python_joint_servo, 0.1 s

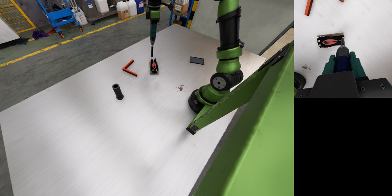R joints 16 32 14 68 -36 97 -83, 491 -58 225, 0 1 -100, 78 -62 -1, 34. Camera 29 451 532, 38 -38 -84, -70 -71 0
arm.servo_j([0.273, 0.554, 0.246, 1.193, -0.636, 1.692, -1.452])
arm.gripper.move(0.034)

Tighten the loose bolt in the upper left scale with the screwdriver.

arm.servo_j([0.277, 0.562, 0.248, 1.220, -0.620, 1.652, -1.434])
arm.gripper.move(0.000)
